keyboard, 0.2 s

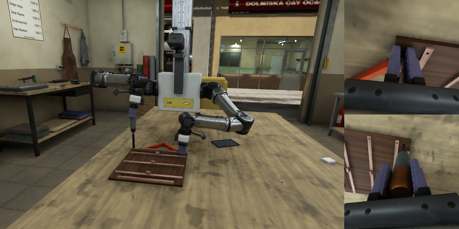R -202 258 992, -20 98 -4, -18 0 98, 30. L 63 451 969, -9 100 1, -16 -1 -99, 9. Base. Camera 1235, 1 25 97, 100 -2 0

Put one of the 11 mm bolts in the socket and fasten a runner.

R> x30 L> x9
